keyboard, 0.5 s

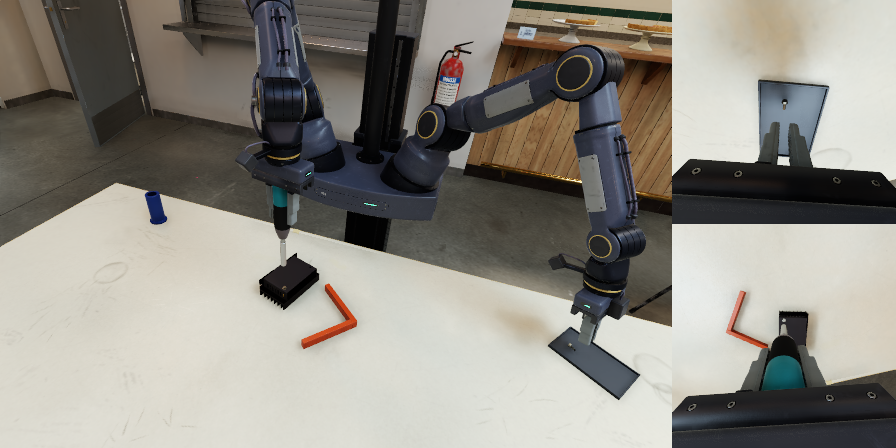R -81 410 610, -1 100 -2, -87 0 50, 33. L 566 603 498, 12 98 -17, 82 0 57, 11. Base. Camera 1420, 3 57 82, 100 -6 0

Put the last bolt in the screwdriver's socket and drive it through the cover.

R> x33 L> a1 f29 w2
